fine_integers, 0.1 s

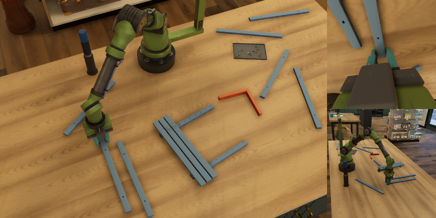R 315 -349 13, 0 0 -100, 1 -100 0, 29. Camera 1026 -385 1171, -53 22 -82, 38 92 -1
31477,-34947,1324,-31403,-124,19,2917

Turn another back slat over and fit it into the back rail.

31473,-34946,1334,-31412,-130,-3,2767
